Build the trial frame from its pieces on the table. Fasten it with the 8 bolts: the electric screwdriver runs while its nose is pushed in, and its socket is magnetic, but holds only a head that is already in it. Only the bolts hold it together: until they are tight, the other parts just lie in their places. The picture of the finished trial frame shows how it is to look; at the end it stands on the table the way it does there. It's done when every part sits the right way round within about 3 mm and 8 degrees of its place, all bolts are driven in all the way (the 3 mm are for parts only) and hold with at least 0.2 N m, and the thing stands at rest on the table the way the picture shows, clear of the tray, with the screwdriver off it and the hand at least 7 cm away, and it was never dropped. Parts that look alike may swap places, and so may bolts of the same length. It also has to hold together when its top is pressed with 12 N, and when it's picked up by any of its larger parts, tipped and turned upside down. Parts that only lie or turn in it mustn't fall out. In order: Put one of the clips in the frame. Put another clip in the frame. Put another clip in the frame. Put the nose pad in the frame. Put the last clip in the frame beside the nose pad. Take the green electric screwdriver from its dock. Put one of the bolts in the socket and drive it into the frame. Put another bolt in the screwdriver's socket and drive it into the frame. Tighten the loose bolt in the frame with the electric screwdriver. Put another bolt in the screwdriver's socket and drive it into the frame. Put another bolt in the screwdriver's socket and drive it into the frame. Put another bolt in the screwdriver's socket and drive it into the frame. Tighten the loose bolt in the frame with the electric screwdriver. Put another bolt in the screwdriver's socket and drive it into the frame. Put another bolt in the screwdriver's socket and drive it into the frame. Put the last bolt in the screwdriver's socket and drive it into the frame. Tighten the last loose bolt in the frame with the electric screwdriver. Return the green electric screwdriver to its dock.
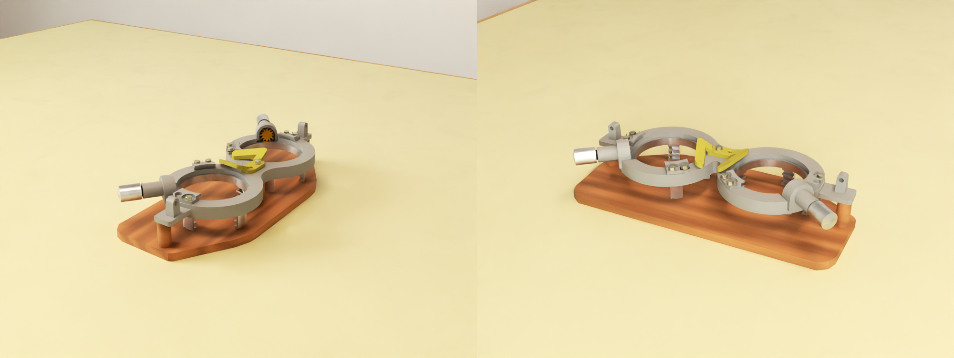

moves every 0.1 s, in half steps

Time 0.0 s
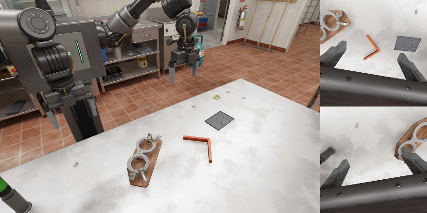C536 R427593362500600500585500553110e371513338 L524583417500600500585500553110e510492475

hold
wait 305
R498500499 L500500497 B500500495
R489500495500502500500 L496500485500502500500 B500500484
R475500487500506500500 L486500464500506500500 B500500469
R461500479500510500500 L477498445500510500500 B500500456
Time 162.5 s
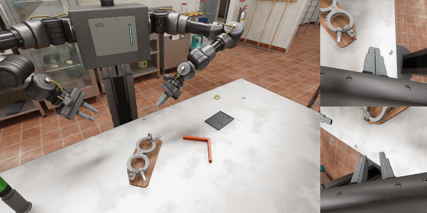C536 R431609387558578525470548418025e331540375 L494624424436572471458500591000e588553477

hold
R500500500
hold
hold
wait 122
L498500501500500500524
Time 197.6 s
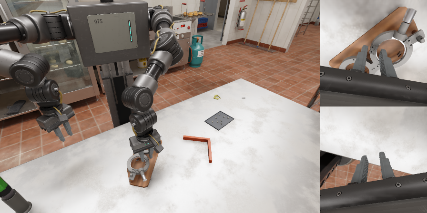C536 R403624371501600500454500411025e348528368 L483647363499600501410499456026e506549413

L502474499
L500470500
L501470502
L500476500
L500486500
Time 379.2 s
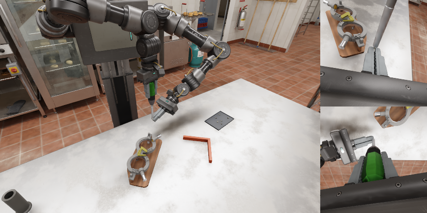C536 R488602413500600500430500428033e438507389 L488639414432541439433500574002e580579488

R500500503500402500500 L498496501
R498498501499400498500
R500498500502398499500
R500500500502400499500
R501500502500402500500e504476517
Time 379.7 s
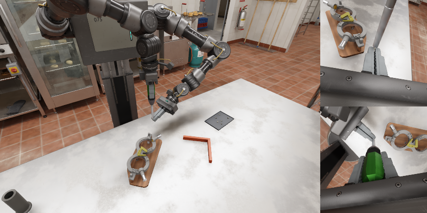C536 R488602413500600500526500403033e438501393 L488639414432541439433500574002e580579488

R501500502500406500500
R500498500502424499500
R500496500502442499500
R499498498502466499500
R500498500
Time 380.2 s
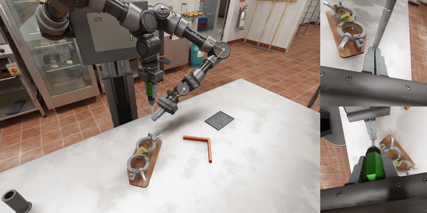C536 R488602413500600500572500431033e439497396 L488638414432541439433500574001e581579488

hold
hold
hold
hold
L499502498500500500514
L499502498500500500511
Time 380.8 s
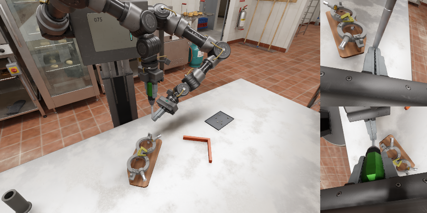C536 R488602413500600500572500431033e439497396 L488638414432541439433500574006e581579488

hold
hold
L500500503
L500502503
R498496501 L503508503
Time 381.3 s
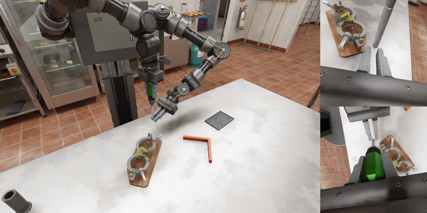C536 R488602413500600500572500431033e439497396 L488639414432541439433500574012e580579488

R498492501 L507514505
R500486500 L506516508
R501482502 L506516508
R500480503 L506514508
R498484501 L504510505
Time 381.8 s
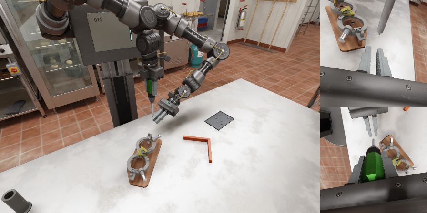C536 R488598414500600500572500431033e438495396 L490643416432541439433500574012e580581490

L501506502
R499496498
L500500500
hold
hold
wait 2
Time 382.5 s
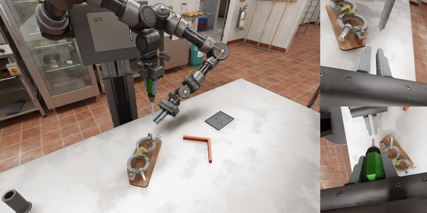C536 R488598414500600500572500431033e438494396 L490644416432541439433500574012e580581490

hold
hold
hold
hold
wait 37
R499498493500502500500 L503500503
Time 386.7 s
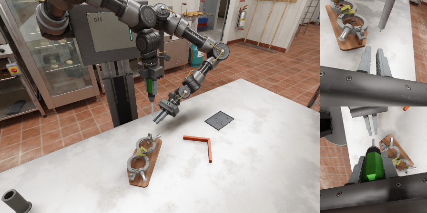C536 R488598414500600500572500431033e438494396 L490644416432541439433500574012e580581490

R497500484500508500500 L505498506
R495500465500516500500 L508492504502500499500
R492502450499522498500 L512482498503498497488
R491506430499530498500e480508475 L510470487505496496500e511472491
R488508411500538500500 L508462475506494495500
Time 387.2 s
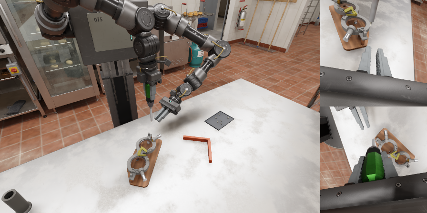C536 R487599405500600500562500422033e434496392 L493641416433542439432499573012e582577490

R488510401500542500500 L505462456508492491500
R487512399498544501500 L500466438511492488500
R488512401498544501500 L497478422514490488500
R490514404499542498500 L497494414514488488500
R493518417499536498500 L495512419513490487500
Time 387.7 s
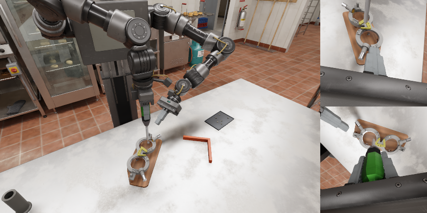C536 R484603376500600500523500403033e428503384 L493633398444555438426499567000e580571475

R493520433498530501500 L494524424511490488500e466492419
R494518455498522501500 L493532435509492490500
R497516471499514498500 L492536447506494492500
R500512487499506498500 L491530461505496496500
R499508496 L490522475
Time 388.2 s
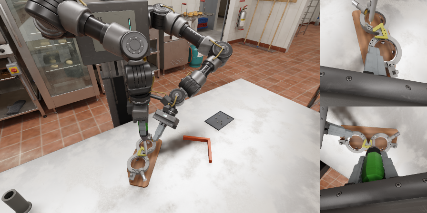C536 R483608364500600500504500400033e428510381 L491642381452564440421500562000e571572458

L491514486
R500500503 L493508495
hold
L497500500
hold
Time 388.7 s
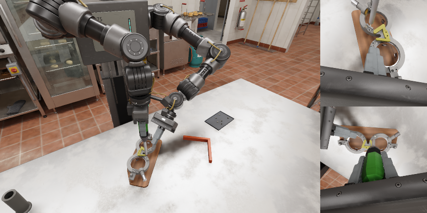C536 R483609364500600499505499400033e429511381 L490644379452564440421500562000e569573456

hold
hold
hold
hold
hold
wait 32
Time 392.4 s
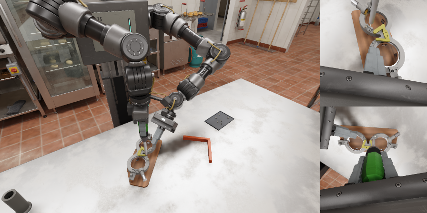C536 R483609364500600499505499400033e429511381 L490644379452564440421500562000e569573456

hold
hold
hold
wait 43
R501502502
R503506503
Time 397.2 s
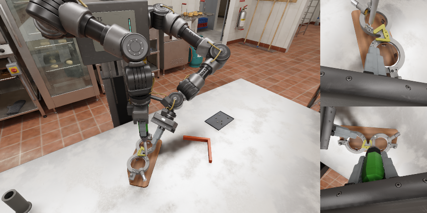C536 R483609364500600499505499400033e429511381 L490644379452564440421500562000e569573456

R503510503
R503508503
R501506502
hold
hold
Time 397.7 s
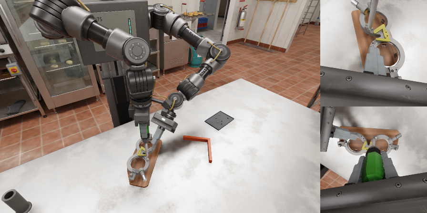C536 R484612364500600499505499400033e430513381 L490644379452564440421500562000e569573456

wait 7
R500498503
R500500503
hold
R500500500
R499500498
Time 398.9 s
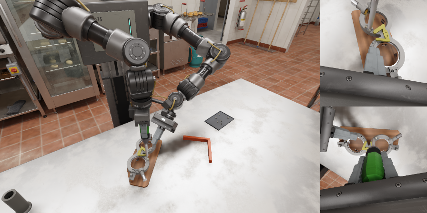C536 R484612364500600499505499400033e430513381 L490644379452564440421500562000e569573456

hold
R497500500
R498502501
R500502500
hold
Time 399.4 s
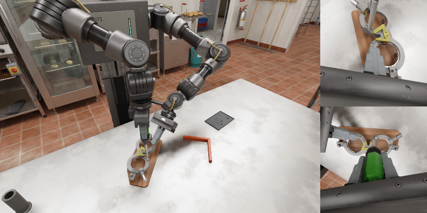C536 R483613364500600499505500400033e430514381 L490644379452564440421500562000e569573456

R500500500
hold
R498500501
hold
hold
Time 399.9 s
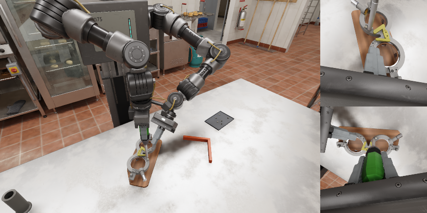C536 R483614364500600500505500400033e430514381 L490644379452564440421500562000e569573456

R500498500
hold
hold
hold
hold
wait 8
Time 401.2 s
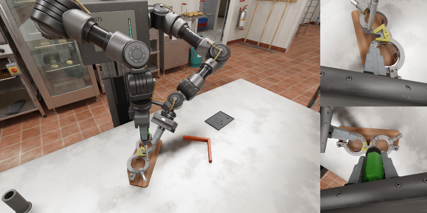C536 R483614364500600500505500400033e430514381 L490644379452564440421500562000e569573456

hold
hold
hold
hold
hold
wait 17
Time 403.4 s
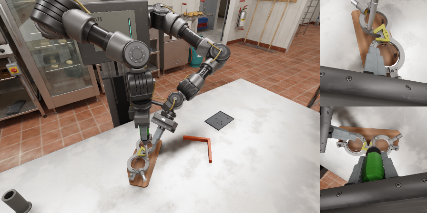C536 R483614364500600500505500400033e430514381 L490644379452564440421500562000e569573456

hold
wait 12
R498500501
R498502501 L500504500
R498506501 L500508500500498500500
R500508500e499518496 L498510501
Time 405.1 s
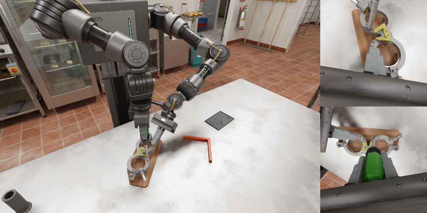C536 R483614364500600499505499400033e430515381 L490645379453564439421500561000e569574456

R500510500 L501510502
L501510502
R498508501e498514494 L500508500
L499508498
L500506497
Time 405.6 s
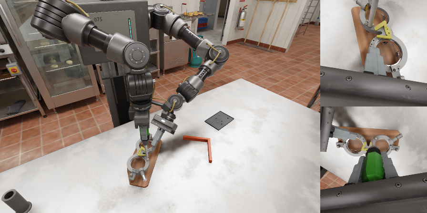C536 R483615364500600499505499400033e429518380 L490647379453564439421500561000e568576457

R500508500 L500506500
L500508500
R500508500 L500508500502500499500
hold
hold
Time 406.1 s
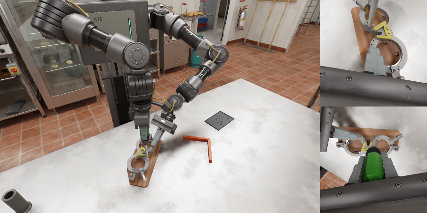C536 R483615364500600499505499400033e429518380 L489647379453564439421500561000e568576457

R500510500
hold
hold
hold
hold
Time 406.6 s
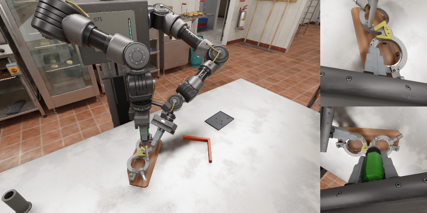C536 R483615364500600499505499400033e429518380 L489647379453564439421500561000e568576457

hold
hold
hold
R500510500
hold
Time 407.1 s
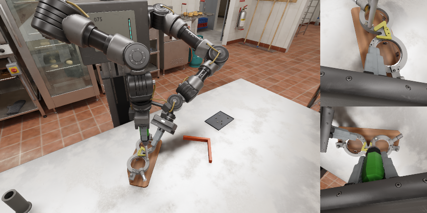C536 R483615364500600499505499400033e429518380 L489647379453564439421500561000e568576457

hold
hold
hold
hold
R500510500
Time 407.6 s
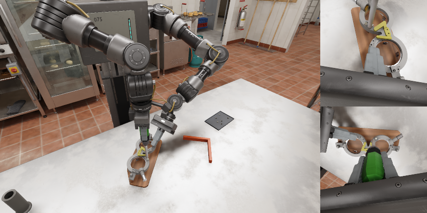C536 R483615364500600499505499400033e429518380 L489647379453564439421500561000e568576457

hold
hold
hold
hold
R498510501
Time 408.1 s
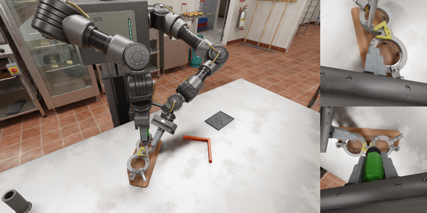C536 R483616364500600499505499400033e429518380 L489647379453564439421500561000e568576457

hold
R500510500
hold
L503508500
hold
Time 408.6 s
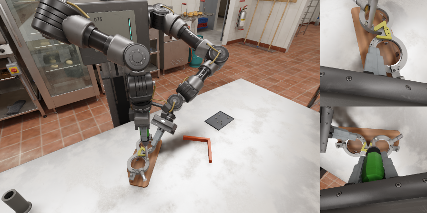C536 R483616364500600499505499400033e429519380 L489647379453564439421500561000e568576457

hold
hold
hold
hold
R500506500
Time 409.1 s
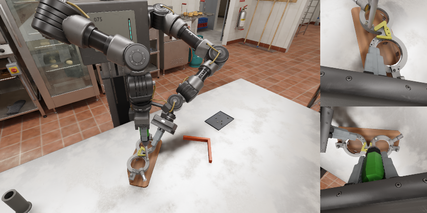C536 R483616364500600499505499400033e429519380 L490647379453564439421500561000e568576457

R500500500
R500496500
R500492500
R500488500
R502484496
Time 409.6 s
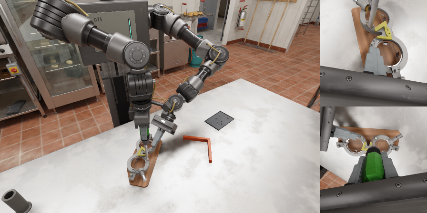C536 R483614364500600499505500400033e429517380 L490647379453564439421500561000e568576457

R504486492
R507494489
R505500491
R502504493
hold
